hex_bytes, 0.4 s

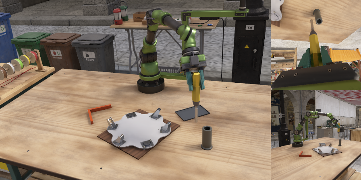R 188 503 964, 4 80 -60, 100 -1 5, 34. Camera 783, -5 45 89, 100 10 0

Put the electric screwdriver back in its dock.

7889AA9147D57FB7CDFF1
